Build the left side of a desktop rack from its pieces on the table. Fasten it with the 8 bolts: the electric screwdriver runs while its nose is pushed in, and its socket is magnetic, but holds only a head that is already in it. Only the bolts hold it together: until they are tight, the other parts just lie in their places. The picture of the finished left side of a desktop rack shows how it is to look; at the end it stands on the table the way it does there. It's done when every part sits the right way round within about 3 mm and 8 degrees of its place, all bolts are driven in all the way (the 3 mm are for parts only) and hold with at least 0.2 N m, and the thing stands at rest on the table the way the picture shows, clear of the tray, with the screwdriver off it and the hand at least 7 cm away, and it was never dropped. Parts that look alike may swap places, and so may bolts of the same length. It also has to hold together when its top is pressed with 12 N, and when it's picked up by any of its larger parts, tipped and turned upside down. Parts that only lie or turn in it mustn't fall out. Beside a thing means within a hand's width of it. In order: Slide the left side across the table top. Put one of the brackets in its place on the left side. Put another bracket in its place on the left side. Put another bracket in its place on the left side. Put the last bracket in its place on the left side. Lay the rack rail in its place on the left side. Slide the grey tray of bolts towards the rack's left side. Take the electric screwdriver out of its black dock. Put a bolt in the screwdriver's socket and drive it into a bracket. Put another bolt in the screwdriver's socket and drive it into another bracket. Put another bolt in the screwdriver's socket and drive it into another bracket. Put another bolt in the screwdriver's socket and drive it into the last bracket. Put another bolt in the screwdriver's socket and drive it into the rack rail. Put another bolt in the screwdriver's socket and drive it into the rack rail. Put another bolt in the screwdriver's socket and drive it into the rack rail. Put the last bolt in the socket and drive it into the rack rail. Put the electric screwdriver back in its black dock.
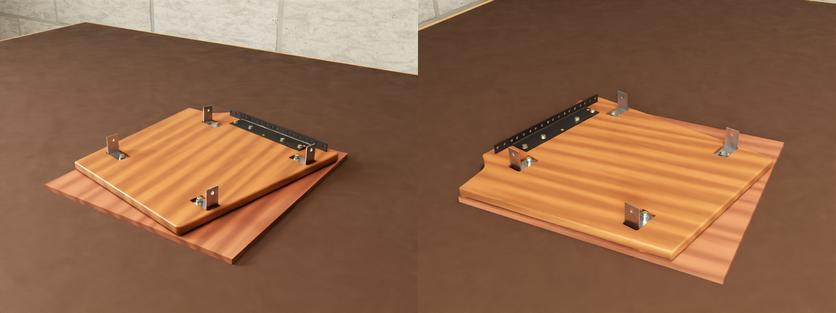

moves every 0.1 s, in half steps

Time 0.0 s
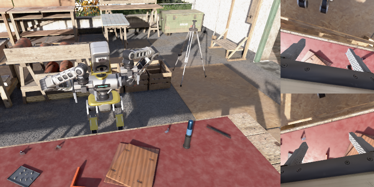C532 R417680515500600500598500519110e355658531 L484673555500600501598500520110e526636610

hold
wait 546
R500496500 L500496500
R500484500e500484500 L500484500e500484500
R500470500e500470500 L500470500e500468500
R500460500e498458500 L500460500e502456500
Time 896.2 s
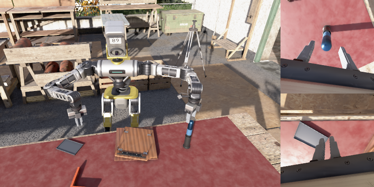C532 R404719502500600500591500540014e350678548 L578692486500600501564499577064e583652556

L465468537
L454482549
L446492559
L442496560
L447496555
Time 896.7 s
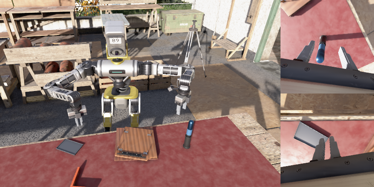C532 R404719502500600500591500540014e350678548 L567689499501600501564499577064e587653565

L455498545
L468498530
L481500517
L491500506
hold
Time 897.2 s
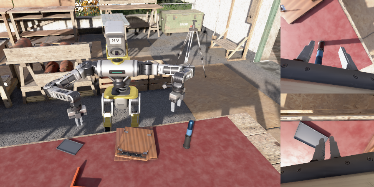C532 R404719502500600500591500540014e350678548 L559688506501600501564499577064e588653568

L500500500
hold
hold
hold
hold
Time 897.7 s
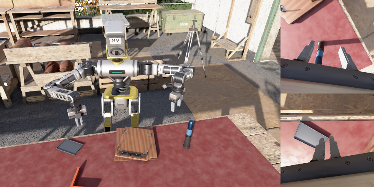C532 R404719502500600500591500540014e350678548 L559688506500600501564499577064e588653568

hold
hold
hold
hold
hold
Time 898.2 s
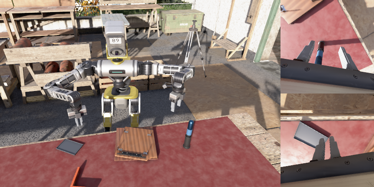C532 R404719502500600500591500540014e350678548 L559688506500600501564499577064e588653568

done
